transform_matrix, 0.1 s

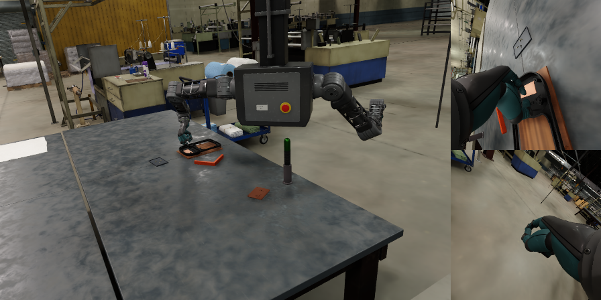R 648 -493 65, 8 -2 -100, 98 -20 8, 0, tips 33 78 94, 28 110 122, 6 40 64, -10 38 59. L 303 616 51, 1 -49 -87, 96 -25 15, 4, tips 18 -33 106, 18 -61 108, 6 -44 74, -10 -40 66. Base. Camera -1528 -290 772, 88 32 -36, 31 -95 -8
right matrix: 0.197 0.977 0.082 0.648 0.980 -0.197 -0.015 -0.493 0.001 0.083 -0.997 0.065; gripper: 0.000; thumb: 0.033 0.078 0.094; index: 0.028 0.110 0.122; middle: 0.006 0.040 0.064; ring: -0.010 0.038 0.059
left matrix: 0.292 0.956 0.009 0.303 0.836 -0.250 -0.488 0.616 -0.465 0.150 -0.873 0.051; gripper: 0.004; thumb: 0.018 -0.033 0.106; index: 0.018 -0.061 0.108; middle: 0.006 -0.044 0.074; ring: -0.010 -0.040 0.066
base: 0.000 0.000 0.000

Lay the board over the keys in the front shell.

right matrix: 0.198 0.977 0.081 0.648 0.980 -0.197 -0.015 -0.492 0.001 0.083 -0.997 0.064
left matrix: 0.293 0.956 0.009 0.303 0.836 -0.251 -0.489 0.616 -0.465 0.151 -0.872 0.074; gripper: 0.005
